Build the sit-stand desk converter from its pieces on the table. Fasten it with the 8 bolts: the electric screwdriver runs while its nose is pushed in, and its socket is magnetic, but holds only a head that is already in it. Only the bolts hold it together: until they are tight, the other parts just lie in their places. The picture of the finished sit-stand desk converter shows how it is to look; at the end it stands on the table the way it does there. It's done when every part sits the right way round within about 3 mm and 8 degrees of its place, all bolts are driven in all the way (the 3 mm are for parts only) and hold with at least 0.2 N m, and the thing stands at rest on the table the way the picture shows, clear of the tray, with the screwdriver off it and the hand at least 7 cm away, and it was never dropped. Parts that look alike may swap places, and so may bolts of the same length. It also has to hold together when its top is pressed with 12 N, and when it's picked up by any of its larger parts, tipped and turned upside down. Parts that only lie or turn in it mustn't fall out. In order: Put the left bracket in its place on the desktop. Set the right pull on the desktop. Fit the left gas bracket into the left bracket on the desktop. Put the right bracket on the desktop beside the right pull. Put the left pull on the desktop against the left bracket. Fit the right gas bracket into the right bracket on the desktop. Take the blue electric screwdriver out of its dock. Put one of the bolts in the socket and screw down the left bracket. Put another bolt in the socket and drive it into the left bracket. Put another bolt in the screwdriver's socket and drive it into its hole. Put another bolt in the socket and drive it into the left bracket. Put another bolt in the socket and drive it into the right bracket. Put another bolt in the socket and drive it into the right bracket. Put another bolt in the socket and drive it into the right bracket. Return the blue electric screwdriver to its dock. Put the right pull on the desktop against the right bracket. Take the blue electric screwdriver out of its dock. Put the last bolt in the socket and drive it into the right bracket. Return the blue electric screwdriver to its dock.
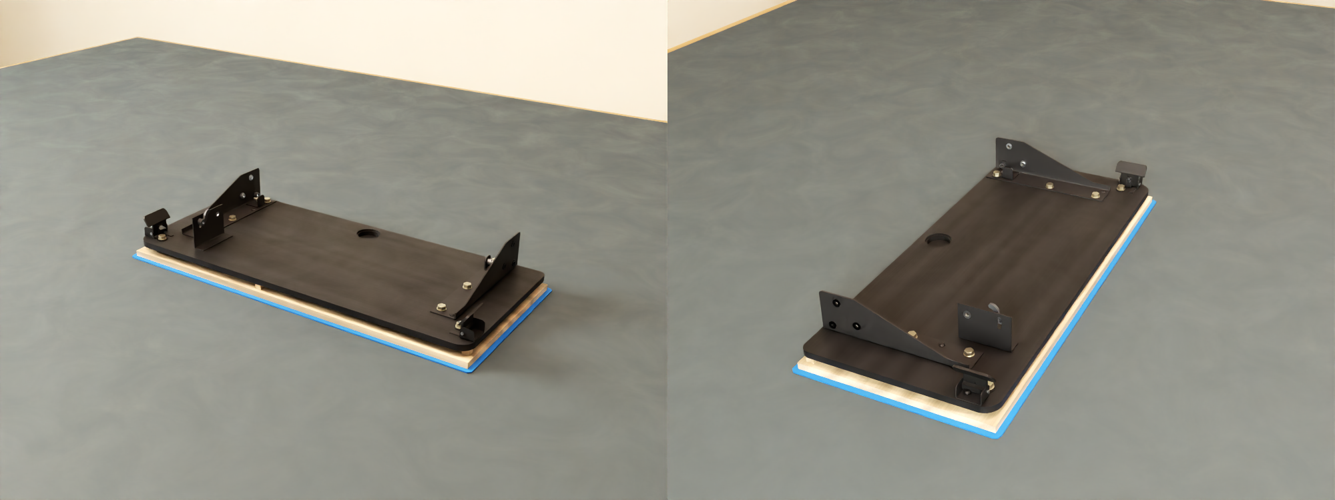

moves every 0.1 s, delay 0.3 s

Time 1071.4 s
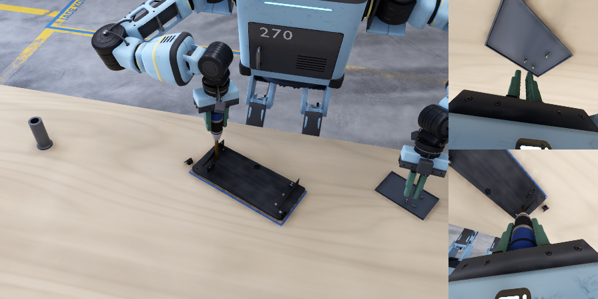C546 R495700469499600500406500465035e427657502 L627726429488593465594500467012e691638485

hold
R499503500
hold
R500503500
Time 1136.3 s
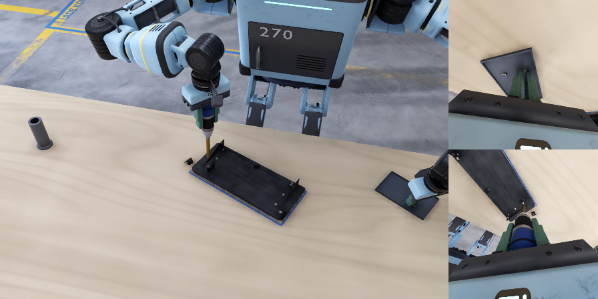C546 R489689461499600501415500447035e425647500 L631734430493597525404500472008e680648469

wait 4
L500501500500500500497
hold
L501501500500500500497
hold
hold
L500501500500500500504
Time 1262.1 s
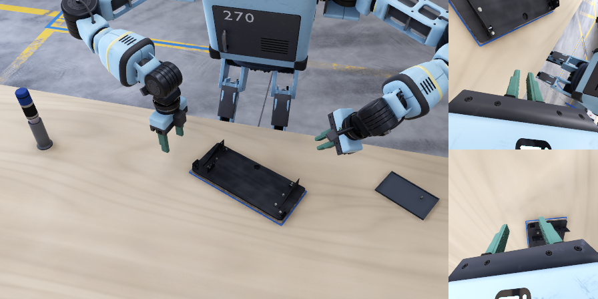C546 R463710465502600501546498589062e407640514 L569708460458582539480450584012e649642486

R453484510500487501500 L546512484499492485500
R454484510500487500500 L546511484498492485500
R455486511500487500500 L546510485498492485500
R454484509500487501500 L547506484497492485500
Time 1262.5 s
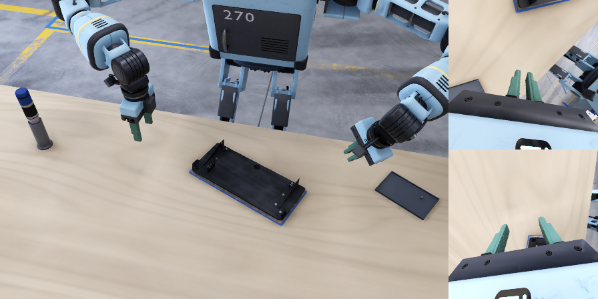C546 R442703470501600501527499596062e396635528 L590713453473590535460457581013e652640489

R455485509500487501500 L547505484497492485500
R455485509500487500500 L546505485497492485500
R454486508500487500500 L545506486496492486500e503496502
R454486509500487500500e494495521 L544510487495492487500
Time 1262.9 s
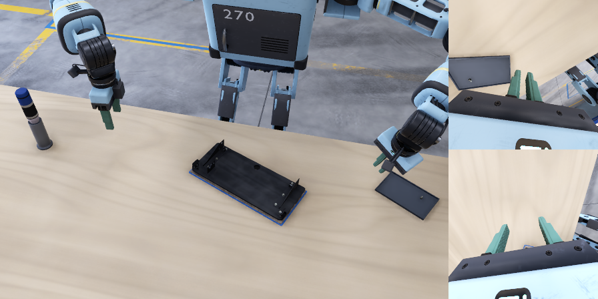C546 R422696475501600501508499600062e389632542 L611717446490595529442471576013e654638491

R455485510500487501500 L541513487495492488500
R455484509499487501500 L534514489496494490500
R455488508500487500500 L526515493497496492500
R454487509500487501500 L517510495498497495500
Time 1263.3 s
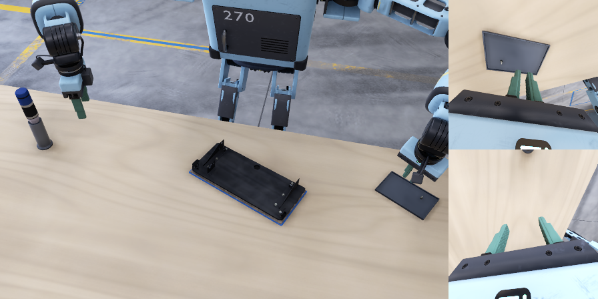C546 R401689479501600501488500599062e385630553 L630720440507597523428489568013e655637493

R455488510500487501500 L510506497499498497500
R456488511500488501500 L505503499499499498500
R459487509500488501500
R465489509500490500500 L500500500
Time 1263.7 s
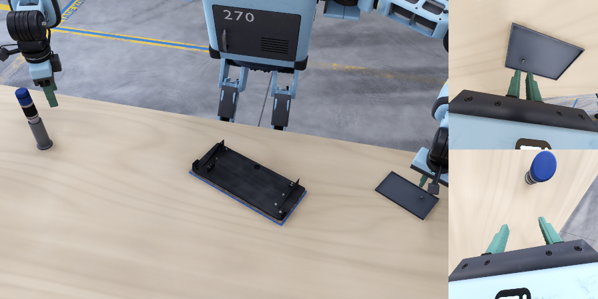C546 R381683483500600500468500595062e384629559 L640725437515597521423498564013e655639492

R472491507500492500500
R480493504500494501500
R488496502500496501500
R495498501
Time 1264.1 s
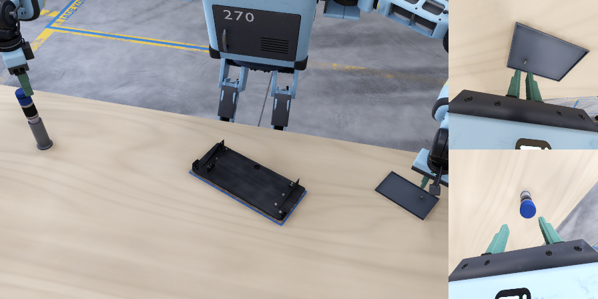C546 R365678487501600500453500588062e384628561 L641726437516597520423500563013e655639492

hold
hold
hold
hold
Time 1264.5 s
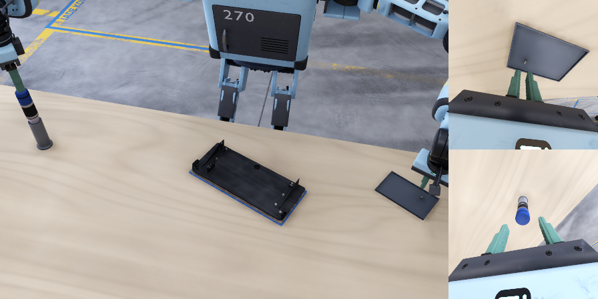C546 R360677488500600500449500586062e384628561 L641726437516597520423500563013e655639492

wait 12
R500500500500500500494
R500502500
R500504499
R500508500
R500512500
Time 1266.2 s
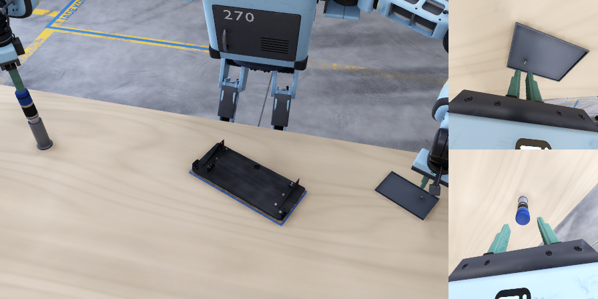C546 R360677488500600500449500586056e384628561 L641726437516597520423500563013e655639492

R501519500e500501502
R502526500
R501529499
R501530500
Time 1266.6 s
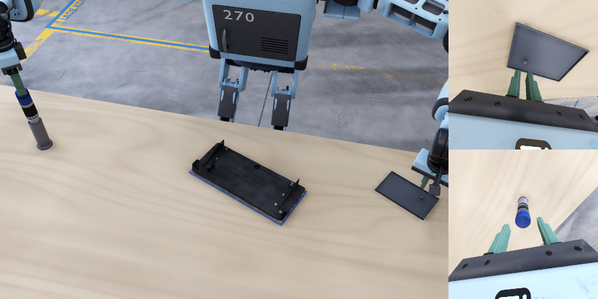C546 R360683488500600500449499586056e384629561 L641726437516597520423500563013e655639492

R500527500
R500524499
R500519499
R500513500
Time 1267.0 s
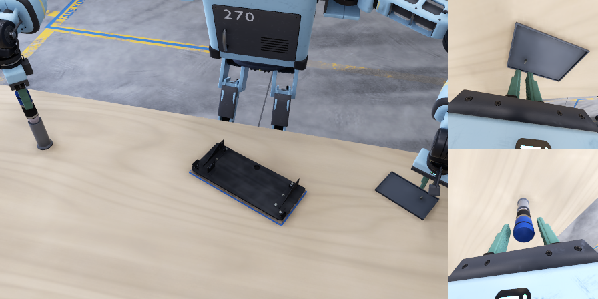C546 R361695488500600500449499586056e384632561 L641726437516597520423500563013e655639492

R500508500
R500504501
R500502501
hold
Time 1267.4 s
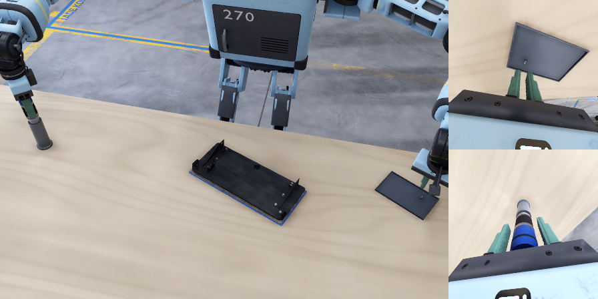C546 R361701488500600500449499586056e384633560 L641726437516597520423500563013e655639492

hold
R500500500500500500460
R500500500500500500460
R500500500500500500460
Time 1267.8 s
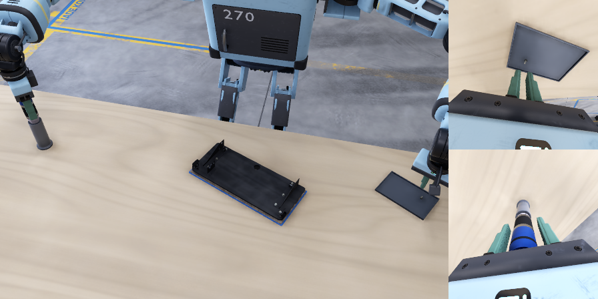C546 R361702488500600500449499586056e384633560 L641726437516597520423500563013e655639492

R500499500500500500461
hold
hold
hold
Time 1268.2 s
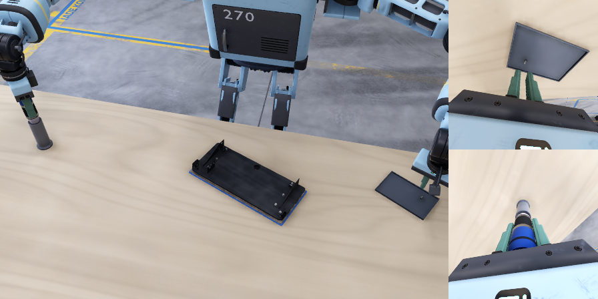C546 R361702488500600500449499586036e384633560 L641726437516597520423500563013e655639492

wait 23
R500498499
R500495499 L501501500
R500488499 L501502500
R501482500
R501473501
R500467501
R499462500
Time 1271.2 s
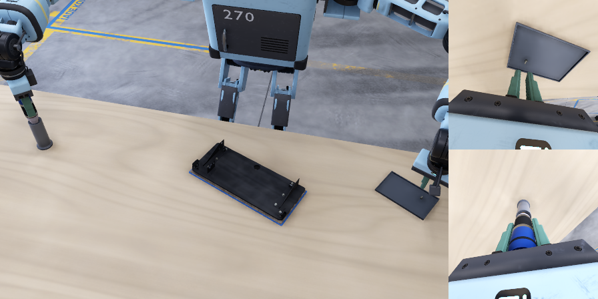C546 R361699488500600500449500586036e384632560 L641726437516597520423500563013e654639492

R499459500
R500462500
R500470500
R500479500e500492499
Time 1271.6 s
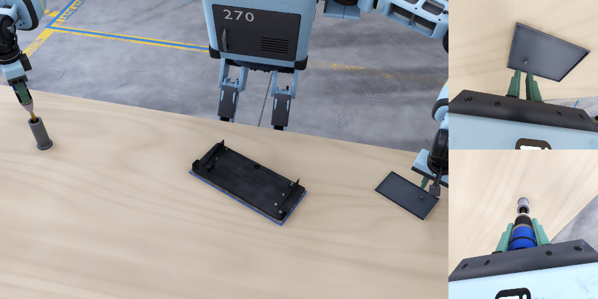C546 R361687488500600500449500586036e384630561 L641726437516597520423500563013e654639492

R500486500
R500493500
R500496500
hold
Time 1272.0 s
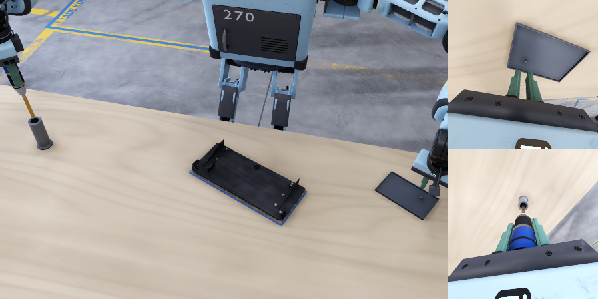C546 R360673488500600500449500586036e384626561 L641726437516597520423500563013e655640492

hold
hold
hold
hold
